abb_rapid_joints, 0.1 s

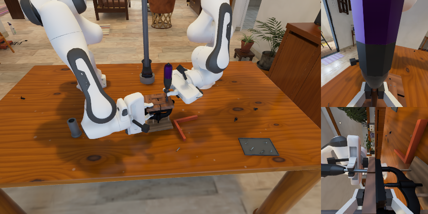R joints 2 40 19 117 79 82 -65, 476 10 133, -40 92 0, 0 0 -100, 34. L joints 0 2 20 159 131 69 19, 438 88 203, 40 -91 -12, -91 -42 9, 10. Camera 1118 3 669, -78 6 -63, 7 100 1
T_ROB_R: MoveAbsJ [2.3,40.4,18.5,117.5,78.8,81.9,-64.7], vmax, fine, tool0;
T_ROB_R: g_MoveTo 33.7;
T_ROB_L: MoveAbsJ [0.2,1.7,20.0,158.9,130.5,69.3,19.4], vmax, fine, tool0;
T_ROB_L: g_MoveTo 10.5;

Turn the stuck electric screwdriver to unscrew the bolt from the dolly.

T_ROB_R: MoveAbsJ [2.3,40.3,18.5,117.5,78.9,81.9,-64.8], vmax, fine, tool0;
T_ROB_R: g_MoveTo 0.0;
T_ROB_L: MoveAbsJ [0.3,1.8,20.1,158.7,130.1,69.7,19.8], vmax, fine, tool0;
T_ROB_L: g_MoveTo 29.5;
